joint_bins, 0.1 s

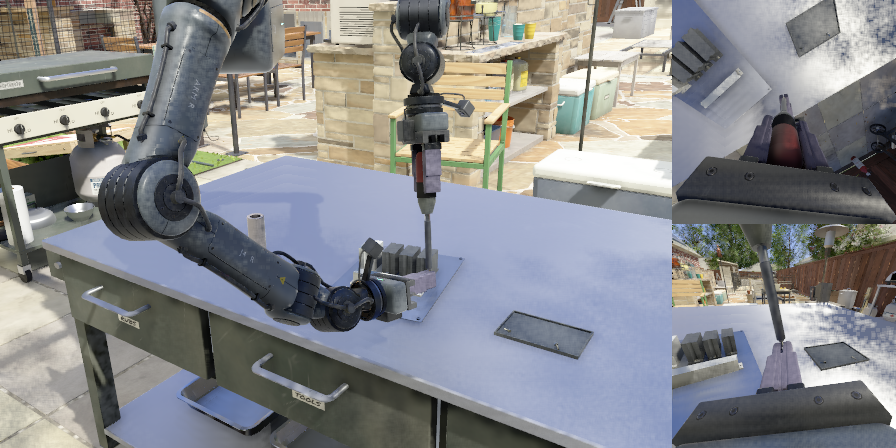R joints -21 42 -42 94 18 31 -168, 344 -168 104, 78 62 -7, 62 -75 21, 2. L joints 100 -2 -114 105 -50 -2 33, 346 -122 264, 3 -25 -97, 28 -93 25, 34. Torso joints 536. Base. Camera 212 -1180 601, -2 93 -36, 100 1 -3

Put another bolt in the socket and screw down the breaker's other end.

125 133 128 139 127 110 127 0 128 128 128 128 128 128 128 27 128 128 128 128
